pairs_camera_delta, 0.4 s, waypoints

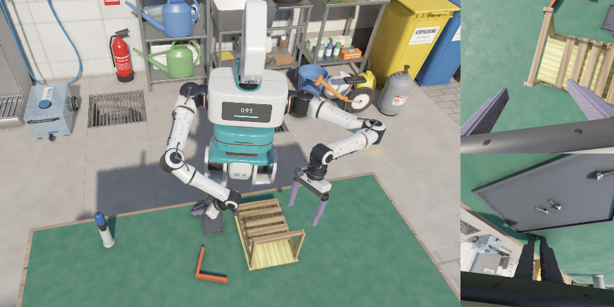R -162 270 1665, -67 30 67, -37 65 -66, 11. L 277 226 1366, -17 87 47, -59 -47 66, 116. Base. Camera 1395, 4 -70 -71

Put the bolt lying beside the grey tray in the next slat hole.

R: position x=-1 y=+0 z=+2 rotation rx=-0.1 ry=+0.1 rz=-0.1 grip=-11 | L: position x=+0 y=+0 z=+0 rotation rx=-0.1 ry=+0.3 rz=+0.0 | base forward=+0 left=+0 turn_left=+0.0
